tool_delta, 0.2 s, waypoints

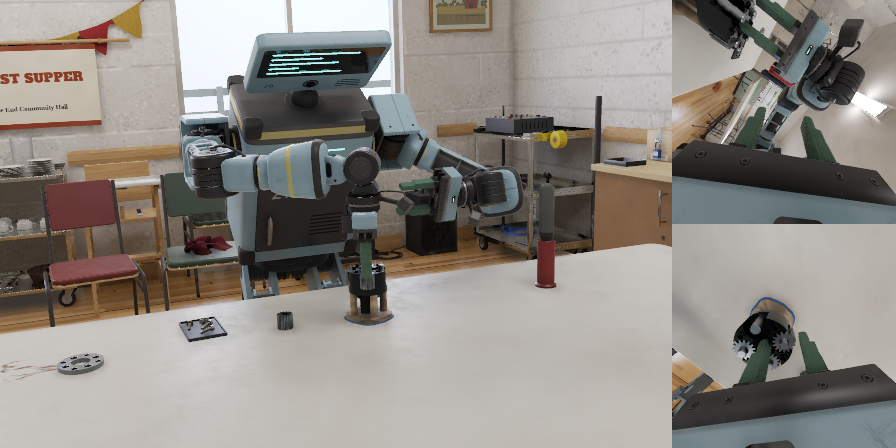R 44 375 1380, 0 100 0, -4 0 -100, 40. L 134 256 1501, -95 0 -31, 11 -93 -34, 50. Base. Camera 1247, -1 20 98, 100 5 0

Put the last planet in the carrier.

R492502479500500501503 L500500500500500500500 B500500500
